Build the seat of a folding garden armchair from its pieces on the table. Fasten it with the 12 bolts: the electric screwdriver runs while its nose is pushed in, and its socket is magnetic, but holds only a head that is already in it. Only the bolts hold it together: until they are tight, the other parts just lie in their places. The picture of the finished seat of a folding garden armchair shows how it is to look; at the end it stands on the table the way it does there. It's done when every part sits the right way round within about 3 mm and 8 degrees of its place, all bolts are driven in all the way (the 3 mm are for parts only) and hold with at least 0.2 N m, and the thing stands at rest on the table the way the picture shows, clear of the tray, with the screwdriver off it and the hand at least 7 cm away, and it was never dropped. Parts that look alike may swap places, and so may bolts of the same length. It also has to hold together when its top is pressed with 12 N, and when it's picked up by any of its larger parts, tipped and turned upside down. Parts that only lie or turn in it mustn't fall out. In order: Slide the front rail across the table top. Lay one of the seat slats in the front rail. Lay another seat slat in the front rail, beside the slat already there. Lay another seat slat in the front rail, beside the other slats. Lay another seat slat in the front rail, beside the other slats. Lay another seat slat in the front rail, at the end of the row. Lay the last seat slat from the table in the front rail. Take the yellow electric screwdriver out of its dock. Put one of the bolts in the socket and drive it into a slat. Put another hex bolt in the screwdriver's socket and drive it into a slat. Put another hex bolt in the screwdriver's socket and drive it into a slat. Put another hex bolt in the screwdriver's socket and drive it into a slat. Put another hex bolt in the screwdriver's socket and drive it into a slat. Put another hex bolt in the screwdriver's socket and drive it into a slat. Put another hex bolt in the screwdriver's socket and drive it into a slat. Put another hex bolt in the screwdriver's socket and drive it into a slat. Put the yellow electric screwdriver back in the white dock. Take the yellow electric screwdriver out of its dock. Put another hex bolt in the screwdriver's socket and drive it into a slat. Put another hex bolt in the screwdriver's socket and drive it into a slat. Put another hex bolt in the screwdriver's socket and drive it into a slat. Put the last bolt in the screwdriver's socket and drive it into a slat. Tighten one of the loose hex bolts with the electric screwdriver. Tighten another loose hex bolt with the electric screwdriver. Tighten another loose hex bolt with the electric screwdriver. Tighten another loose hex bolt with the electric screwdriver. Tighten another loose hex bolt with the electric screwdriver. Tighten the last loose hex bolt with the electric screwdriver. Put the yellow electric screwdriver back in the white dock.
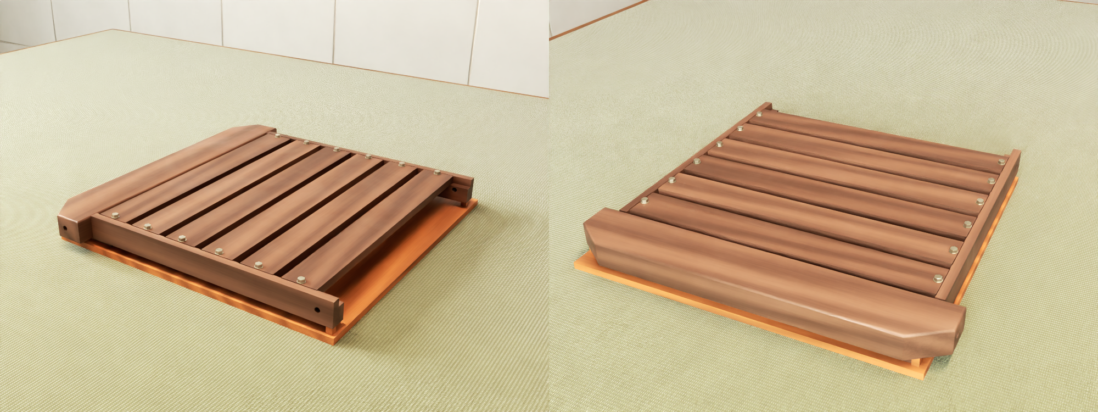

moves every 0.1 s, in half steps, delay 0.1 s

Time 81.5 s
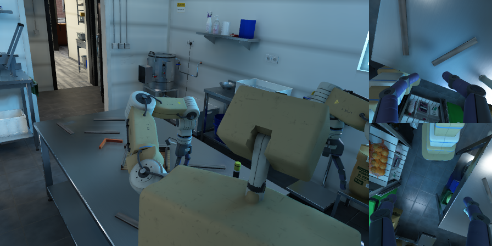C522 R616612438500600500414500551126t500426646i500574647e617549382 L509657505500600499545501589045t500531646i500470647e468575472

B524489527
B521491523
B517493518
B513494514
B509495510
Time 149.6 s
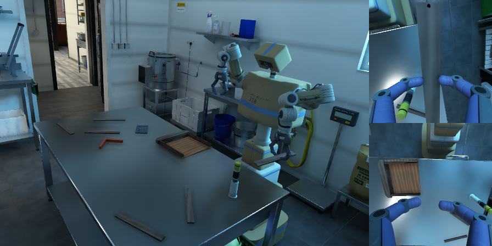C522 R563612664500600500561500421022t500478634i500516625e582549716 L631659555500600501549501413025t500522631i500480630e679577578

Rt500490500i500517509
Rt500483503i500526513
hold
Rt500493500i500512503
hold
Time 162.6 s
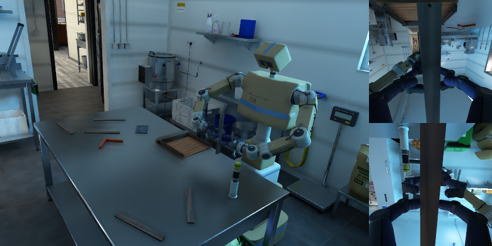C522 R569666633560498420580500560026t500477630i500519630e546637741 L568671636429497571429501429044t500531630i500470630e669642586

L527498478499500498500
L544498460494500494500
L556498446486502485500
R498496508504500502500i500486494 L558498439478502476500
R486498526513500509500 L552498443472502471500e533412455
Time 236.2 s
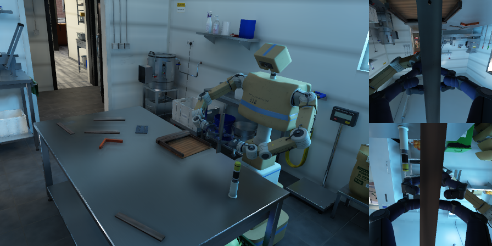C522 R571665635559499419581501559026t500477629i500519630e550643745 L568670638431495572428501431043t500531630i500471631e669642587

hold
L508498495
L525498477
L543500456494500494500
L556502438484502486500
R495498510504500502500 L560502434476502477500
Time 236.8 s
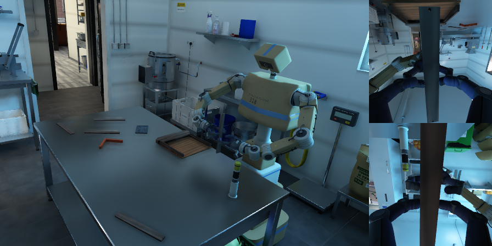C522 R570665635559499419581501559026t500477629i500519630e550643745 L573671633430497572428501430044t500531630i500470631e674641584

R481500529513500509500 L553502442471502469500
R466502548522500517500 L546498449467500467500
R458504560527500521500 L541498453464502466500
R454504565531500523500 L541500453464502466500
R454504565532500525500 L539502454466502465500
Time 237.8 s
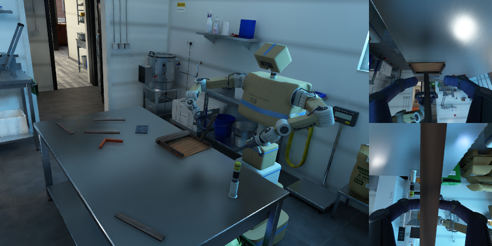C522 R552669660551549429581500558026t500477630i500519630e540619761 L595676606450569552429501430044t500531630i500470631e683603572

R455504564532498525500 L515518483466500465500
R457506563534498523500 L514520484463500464500
R457508563533500522500 L512524485463500464500
R456512561531500523500 L510526489464500466500e410470548
R454518558531498523500 L507528493464500466500
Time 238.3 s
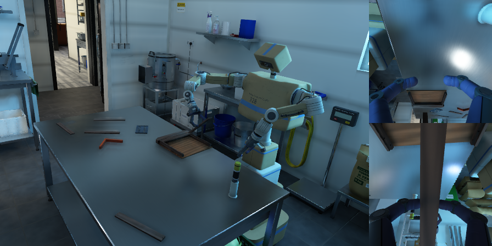C522 R539672677538576447581500558026t500477629i500519630e539606763 L599682600475593527429501430044t500531630i500470631e668593578

R456524554530498521500 L507524496468500468500
R457528551529498519500 L505518497474500474500
R457532551527500521500 L504512500481500481500
R457536551527500521500i500486494
R456538550525500520500 L503500501
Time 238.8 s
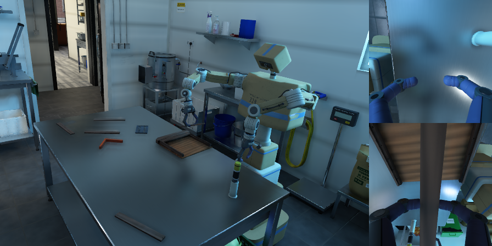C522 R526680692523592469581500559026t500477629i500519630e539601759 L601689598499600503429501430044t500531630i500470631e649590591

R456536550523500518500 L504498500498500501500
R457536548525500517500 L503498501
R457536551526500519500
R462532545523500518500
R470526538519500514500
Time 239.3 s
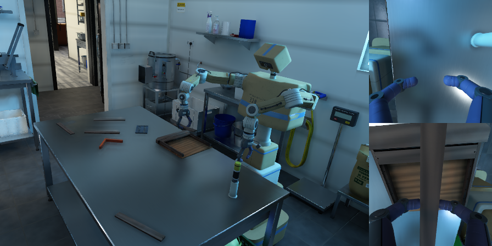C522 R513691706508599490581499558026t500477629i500519630e539602753 L601689598500600501429500430044t500531630i500470631e648590591

R483516525511500510500
R493506512506500506500
hold
R503496501
hold
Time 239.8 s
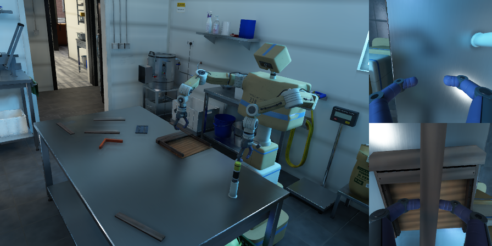C522 R508695712501600500581499558026t500477629i500519630e539603751 L601689598500600501429500430044t500531630i500470631e648590591

hold
hold
R504496500
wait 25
Rt500509495
hold
hold
Rt500508496
hold
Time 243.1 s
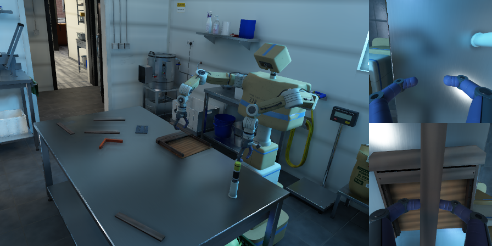C522 R508695712501600500581499558026t500477629i500520631e539603751 L601689598500600501429500430044t500531630i500470631e648590591

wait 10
R503498501501504502500
R504498500502514503500e502498485
R503500498505524504500 Le497510499
R502502496506530506500e502504477
R503506501507534507500 Le500512500
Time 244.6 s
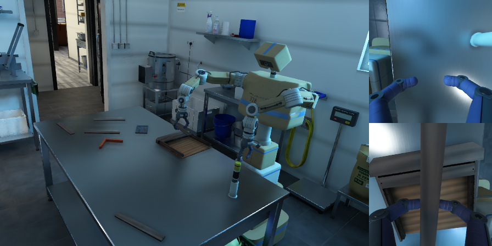C522 R508696712499600502588500548026t500477629i500519631e539603750 L601689598500600501429501430044t500531630i500470631e648589591

R501498497508536509500e503504475
R502500496508538509500
R504508500507536507500
R502500496504536510500
R503506501505536511500
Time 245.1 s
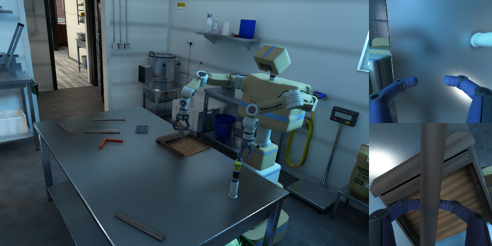C522 R507698711494599509598504518026t500477629i500519631e540605745 L601689598500600501429500430044t500531630i500470631e649591591

R504506500505536511500e507506470
R503504498505534511500
R503504498505534511500
R504508500505536511500
R503506498503536512500t500508497
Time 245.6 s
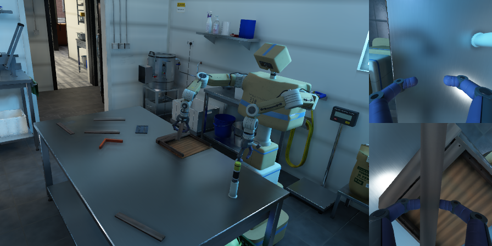C522 R507700711488598517598514485026t500477629i500519631e541607740 L601689598500600501429501430044t500531630i500470631e648590591

R503504501503534512500e508506471
R503506501504534514500
R502506499502534515500
R503510501502534515500
R504512500501534516500 L503498501
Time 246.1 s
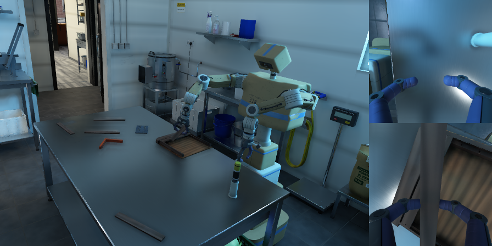C522 R507702711483596524586526456026t500477629i500519631e542609735 L601689598500600501429500430044t500531630i500470631e649590591

R504512500501534516500
R503516498501534516500
R502520499500530514500
R503528501500520512500
R504526502502510506500
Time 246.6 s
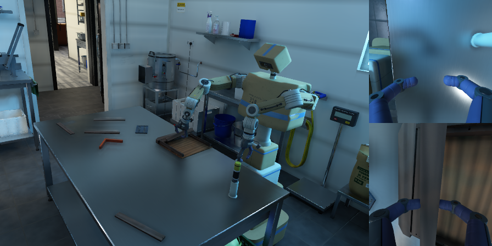C522 R507708710479593530566536434026t500477629i500519631e545615729 L601689598500600501429500430044t500531630i500470631e649590591

R505514504501504502500
hold
hold
hold
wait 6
Ri500485493
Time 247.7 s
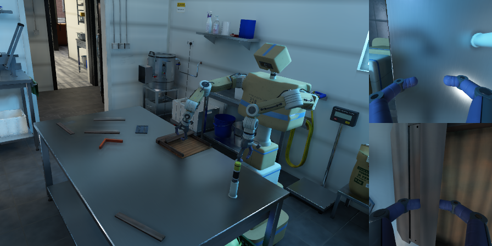C522 R507711711478592531563538433026t500477629i500519631e546618727 L601689598500600501429500430044t500531630i500470631e649590591

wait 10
R503500501498500501500
R503508501497500499500
R503510501496500498500
R502508499496500498500
R502504499
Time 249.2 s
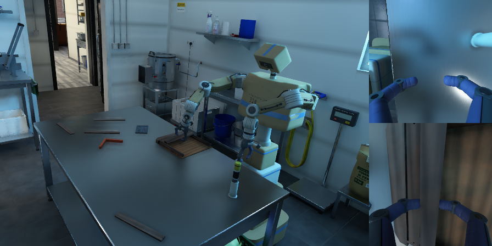C522 R507713710479593529564536432026t500477629i500519631e546619727 L601689598500600501429500430044t500531630i500470631e649590591

R503502501
R501500502498500501500
R501500502497500502500
R502500499498500504500
R502502499496500505500
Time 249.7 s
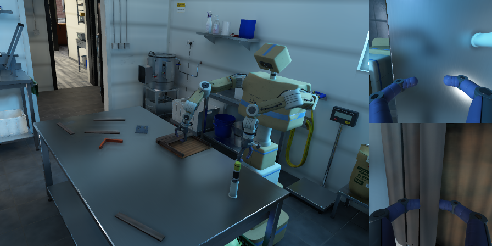C522 R506714710479594528564535431026t500477629i500519631e546620728 L601689598500600501429500430044t500531630i500470631e649590591

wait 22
Rt500505498i500491496
Rt500501500i500498500
Rt500498500i500501500
Rt500496500i500504500
Rt500495500i500507499
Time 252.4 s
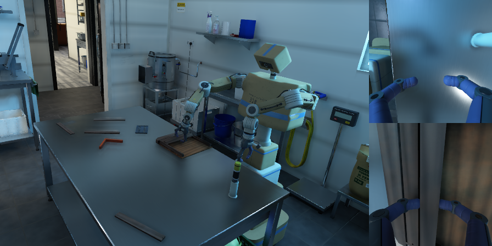C522 R506715710477594527563535431028t500476630i500520631e546620729 L601689598500600501429500430044t500531630i500470631e649590591

Rt500495500i500507499
Rt500499501i500504500
Rt500501500
Rt500501500i500501500
hold
R504494502t500498500i500503500
R503488501
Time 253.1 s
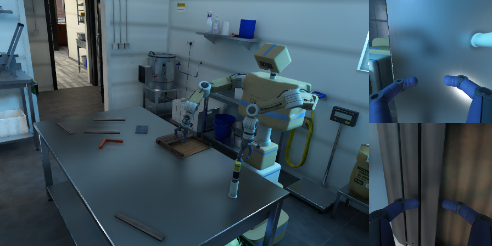C522 R506715710477594526563535431039t500472630i500527631e546620729 L601689598500600501429500430044t500531630i500470631e649590591

R503476501496500498500
R505462504487500487500e483466530
R504448507478500481500
R502436506473500477500
R499434506473500477500
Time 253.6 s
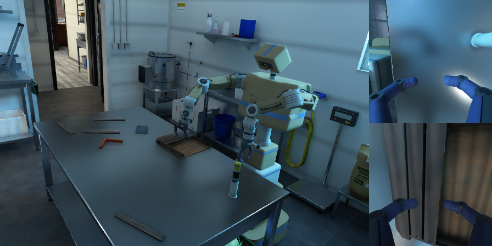C522 R506708710484597518565525428043t500470630i500530631e542614736 L601689598500600501429501430044t500531630i500470631e649591591

R498444504474500478500
R501460502479500482500
R503478501488500489500
R504490502
hold
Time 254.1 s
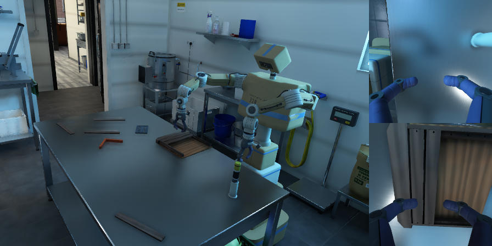C522 R506697710499600499567500426043t500470630i500530631e540607748 L601689598500600501429500430044t500531630i500470631e649591591

hold
hold
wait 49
B500496500
B500491500
B500485500
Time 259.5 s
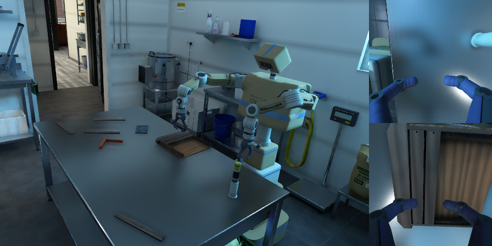C522 R506697710500600499567500426043t500470630i500530631e539607748 L601689598500600501429501430044t500531630i500470631e648591592

B500480500
B500474501
B500468501
B500463500
B500457500
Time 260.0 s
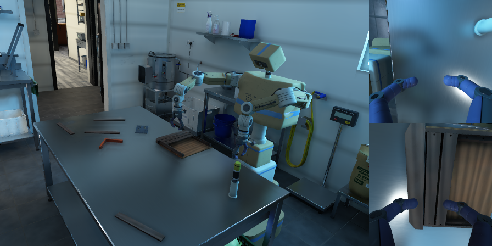C522 R500697718500600499567500426043t500470630i500530631e532607757 L595689606500600501429501430044t500531630i500470631e642591601

B499452501
B499449501
B500445501
B500441500
B500437500
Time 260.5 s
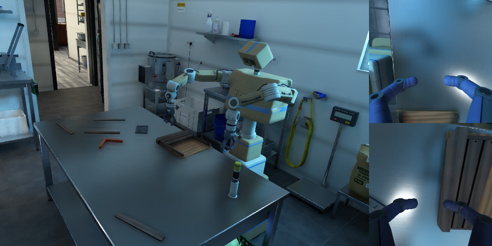C522 R484697739500600499567500426043t500470630i500530631e517607777 L579689628500600501429500429044t500531630i500470631e627591621

B500433501
B500430501
B499427501
B499426501
B500425501
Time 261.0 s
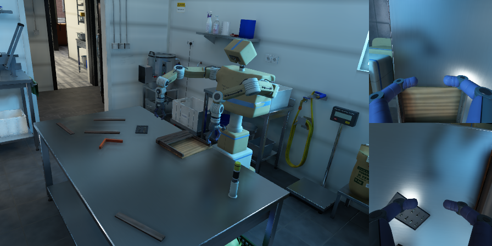C522 R462697767500600499568500426043t500470630i500530631e496607805 L558689656500600501429501429044t500531630i500470631e606591649

B500423501
B499424501
R504496500 B499423501
B500423501
B500424501
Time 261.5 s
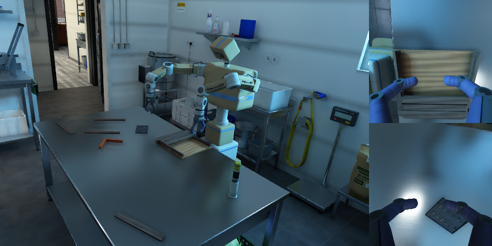C522 R438697798500600499568499427043t500470630i500530631e472607837 L535689687500600501430501429044t500531630i500470631e582591681

B500424501
B499427501
B499429501
B500432501
B500435501
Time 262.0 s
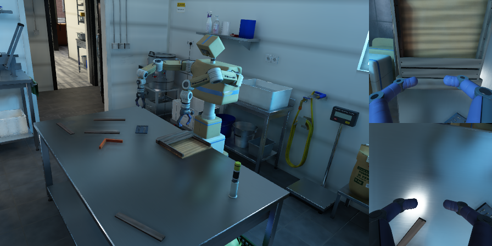C522 R414697829500600499568499427043t500470630i500530631e448607867 L511689719500600501430501429044t500531630i500470631e559591712

B500437501
B500441500
B499446500
B499450501
B500454501
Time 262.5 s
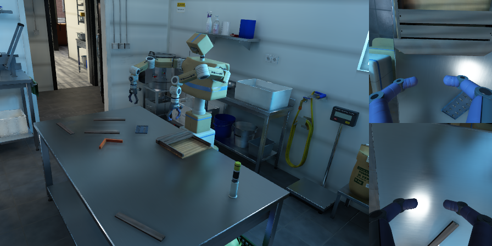C522 R395697854500600499568499427043t500470630i500530631e428607893 L492689744500600501430501429044t500531630i500470631e540591738

B500458501
B500463500
B500470500
B500475500
B500481501
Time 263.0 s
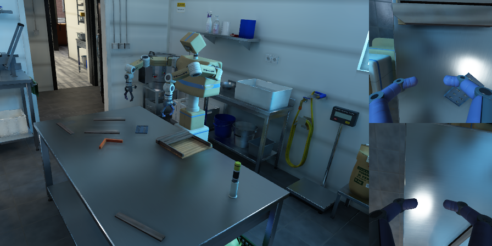C522 R382697871500600499569499427043t500470630i500530631e415607909 L479689760500600501430500428044t500531630i500470631e527591754

B500486501
B500492500
hold
hold
hold
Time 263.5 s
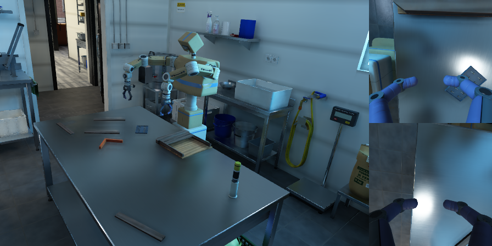C522 R378697875500600499569499427043t500470630i500530631e411607914 L475689765500600501430500428044t500531630i500470631e523591759

hold
hold
hold
hold
hold
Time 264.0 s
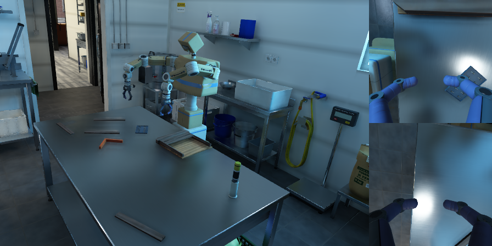C522 R378697875500600499569499427043t500470630i500530631e411607914 L475689765500600501430500428044t500531630i500470631e523591759

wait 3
B499499501
B498494504
B496488509
B493481514
B491475518
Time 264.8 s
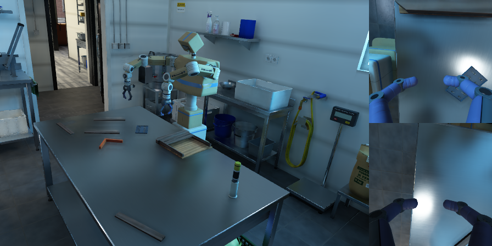C522 R378697875500600499570500428043t500470630i500530631e410607915 L476689766500600501431501427044t500531630i500470631e524591762

B489469523
B487464527
B485458532
B483453535
B482448538
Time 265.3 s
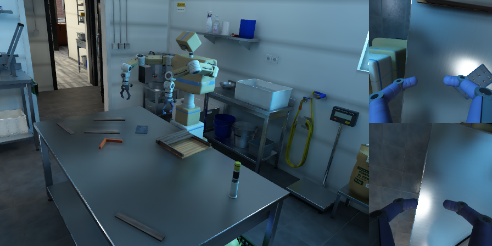C522 R372697879500600499576500435043t500470630i500530631e400607921 L480689779500600501438501422044t500531630i500470631e528590778

B481445540
B480443542
B480440544
B479436547
B479437546
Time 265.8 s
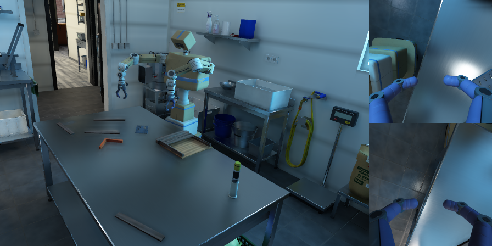C522 R362697884500600499585500447043t500470630i500530631e383607929 L483689801500600501450501413044t500531630i500470631e531591808

B478436547
B478436548
B478437547
B479439545
B480441543
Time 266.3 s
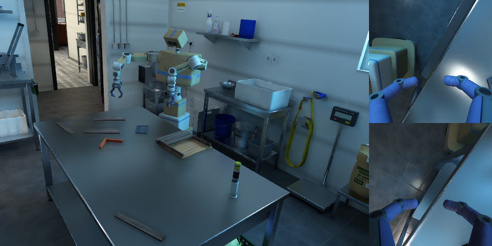C522 R349697887500600499592499462043t500470630i500530631e363607936 L483689827500600501466500406044t500531630i500470631e529591841

B481445541
B482449538
B484452535
B485456532
B487463528
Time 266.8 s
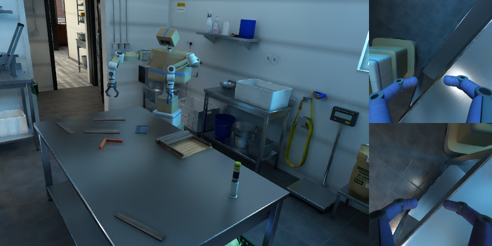C522 R338697888500600499597499476043t500470630i500530631e345607938 L479689848499600501480500402044t500531630i500470631e522591869

B489470523
B491475518
B493480514
B495487510
B497494505
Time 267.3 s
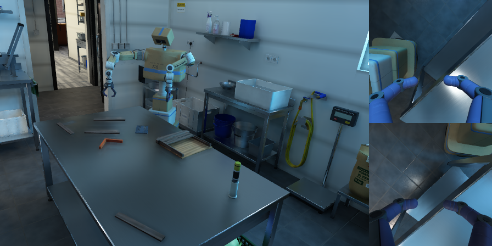C522 R332697888500600499599499483043t500470630i500530631e335607939 L476689859499600501488500401044t500531630i500470631e517591883

hold
hold
hold
hold
hold
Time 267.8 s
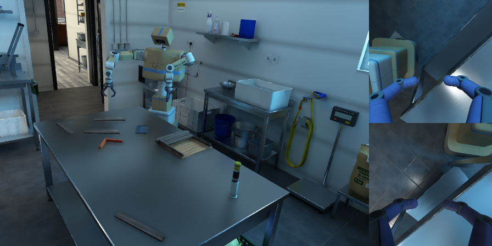C522 R331697888500600499599500484043t500470630i500530631e334607939 L476689861499600501489501401044t500531630i500470631e517591885

hold
hold
hold
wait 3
B500498502
B500493506
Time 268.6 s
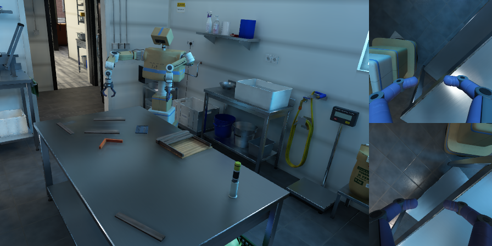C522 R331697888500600499599499484043t500470630i500530631e334607939 L475689861499600501489500401044t500531630i500470631e517591885

B500487511
B500481515
B499476519
B499470525
B500465529
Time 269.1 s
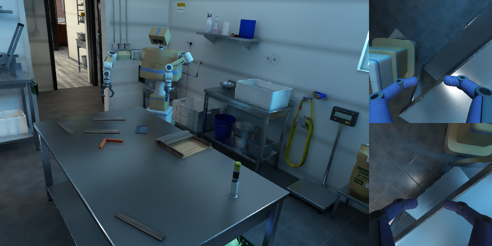C522 R328697885500600499599500489043t500470630i500530631e328607936 L473689863499600501493501400044t500531630i500470631e513591890

B500460533
B500455538
B501450541
B501445545
B501442548
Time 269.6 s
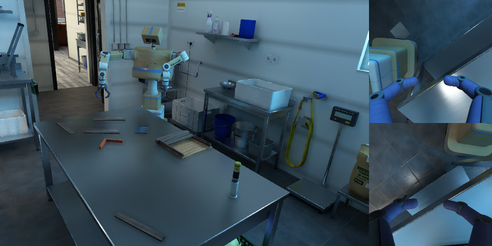C522 R319697873500600499600500503043t500470630i500530631e314607925 L466689872499600500507500400044t500531630i500470631e503591903

B501439551
B501434555
B501432556
B502428559
B502426561
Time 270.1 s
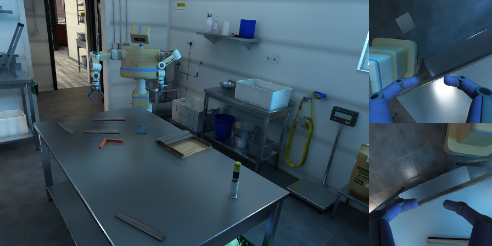C522 R310697857501600500598500520043t500470630i500530631e294607906 L455689882499600500524500403044t500531630i500470631e485591919

B502426561
B502423564
B502423564
B502423564
B503424563
